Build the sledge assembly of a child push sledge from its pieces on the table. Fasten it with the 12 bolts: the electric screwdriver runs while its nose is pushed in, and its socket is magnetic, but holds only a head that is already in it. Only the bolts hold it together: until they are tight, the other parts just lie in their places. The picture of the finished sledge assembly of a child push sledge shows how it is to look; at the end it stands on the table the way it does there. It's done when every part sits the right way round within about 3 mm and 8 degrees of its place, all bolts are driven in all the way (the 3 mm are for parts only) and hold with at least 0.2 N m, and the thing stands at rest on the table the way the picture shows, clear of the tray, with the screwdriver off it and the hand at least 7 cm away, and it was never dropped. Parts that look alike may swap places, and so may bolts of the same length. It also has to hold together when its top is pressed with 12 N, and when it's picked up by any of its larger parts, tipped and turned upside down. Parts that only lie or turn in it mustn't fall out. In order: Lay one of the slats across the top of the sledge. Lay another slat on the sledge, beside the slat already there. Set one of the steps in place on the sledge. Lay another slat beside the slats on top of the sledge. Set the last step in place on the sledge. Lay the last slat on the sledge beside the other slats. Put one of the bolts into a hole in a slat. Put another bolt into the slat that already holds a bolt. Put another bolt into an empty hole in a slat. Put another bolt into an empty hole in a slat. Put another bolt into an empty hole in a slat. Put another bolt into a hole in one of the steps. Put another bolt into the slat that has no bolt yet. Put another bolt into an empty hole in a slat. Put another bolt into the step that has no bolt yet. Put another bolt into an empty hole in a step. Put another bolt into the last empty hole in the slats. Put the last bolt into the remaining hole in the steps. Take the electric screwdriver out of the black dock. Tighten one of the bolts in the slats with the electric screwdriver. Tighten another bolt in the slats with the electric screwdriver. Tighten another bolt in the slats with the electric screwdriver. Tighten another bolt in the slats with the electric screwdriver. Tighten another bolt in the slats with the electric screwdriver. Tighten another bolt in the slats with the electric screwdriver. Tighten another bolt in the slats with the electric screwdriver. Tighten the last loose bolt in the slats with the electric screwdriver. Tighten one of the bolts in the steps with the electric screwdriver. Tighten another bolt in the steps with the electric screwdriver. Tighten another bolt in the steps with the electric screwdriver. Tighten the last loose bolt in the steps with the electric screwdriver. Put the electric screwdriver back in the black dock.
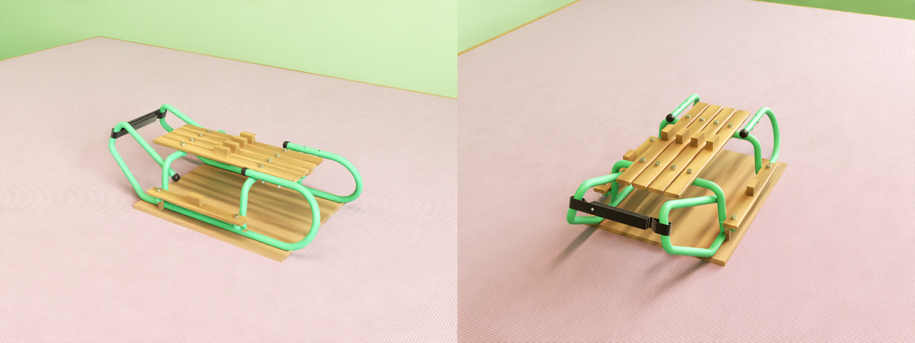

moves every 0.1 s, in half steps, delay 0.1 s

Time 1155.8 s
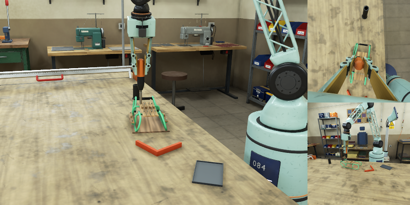C518 R486574618499598519599498515033e572417569

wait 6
R501500501
R501496501
hold
R501500501
hold
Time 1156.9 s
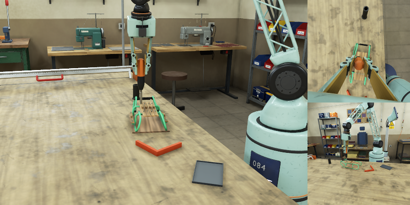C518 R486573618499598519599498515033e572417569

R500500503
R499500501
R497500500
R499500499
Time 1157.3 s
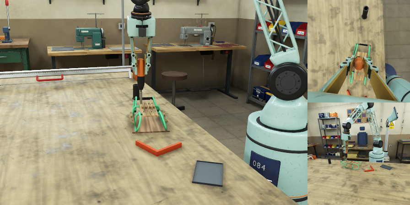C518 R486573618499598519599498515033e572417569

R499500499
R501500499
hold
hold
